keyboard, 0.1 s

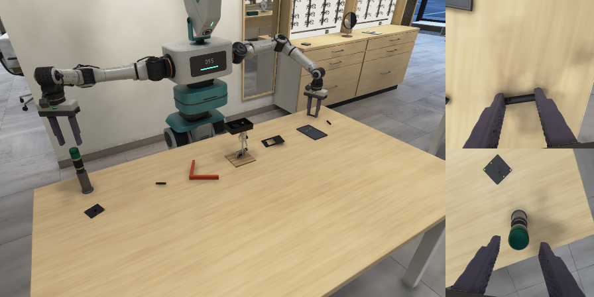R -607 541 948, -1 100 0, -100 -1 1, 56. L 538 770 1617, 1 100 0, -73 0 68, 43. Base. Camera 784, -2 53 85, 100 3 0

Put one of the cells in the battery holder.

L> r5 q3 x10
